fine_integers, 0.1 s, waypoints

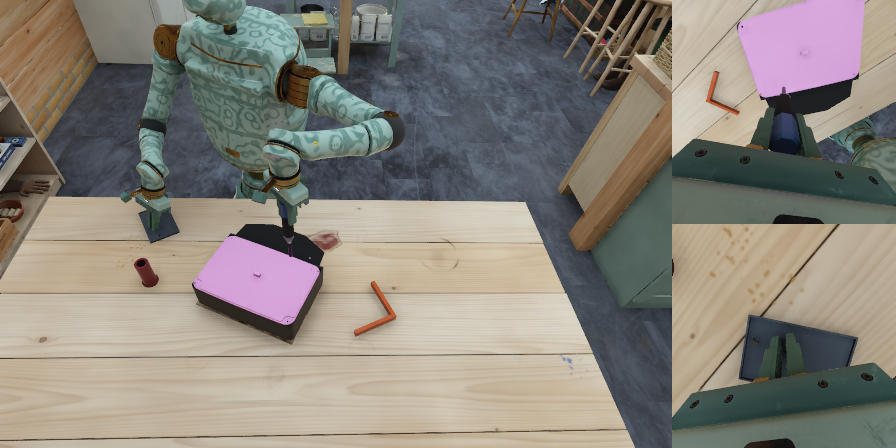R 460 -113 18, 33 -4 -94, -10 -99 1, 8. L 418 401 320, 0 -1 -100, -34 -94 1, 27. Base. Camera 974 799 1083, -59 -28 -76, -48 88 4
45975,-11254,1763,30727,-1539,5169,823,41818,40086,32038,30873,-5429,-10,2727,0,0,0

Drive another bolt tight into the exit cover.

45969,-11209,1671,30778,-1330,5177,915,41875,39999,32057,30873,-5426,-23,42,-9,28,-15
